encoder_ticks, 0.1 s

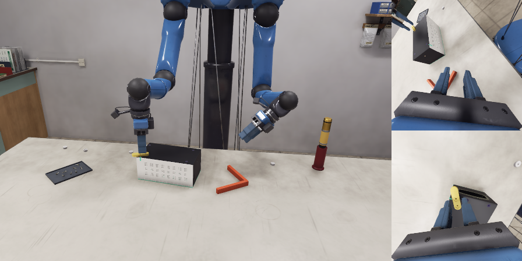R joints 3 34 71 0 -105 -111, 632 -246 127, 1 0 -100, -95 -30 -1, 26. L joints 13 2 105 48 -102 45, 471 137 123, 14 -71 -69, -66 46 -60, 34. Torso joints 677. Base. Camera 1563 54 609, -91 -10 -39, -11 99 1
2085,2439,2855,2050,852,791,26,2192,2075,3239,2589,886,2563,34,677,0,0,2048

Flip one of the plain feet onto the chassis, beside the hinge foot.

2084,2439,2855,2050,852,791,26,2179,2084,3252,2457,874,2424,34,677,0,0,2048
